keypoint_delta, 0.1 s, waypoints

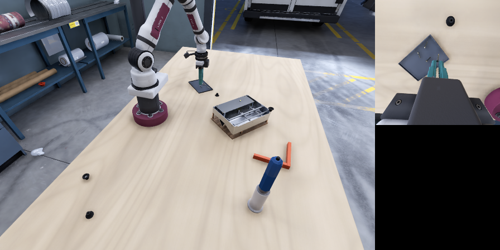R 77 534 982, 3 100 1, -33 2 -94, 6. Camera 591, 0 66 75, 100 0 0

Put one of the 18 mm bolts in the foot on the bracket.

R546473437485491538481497551
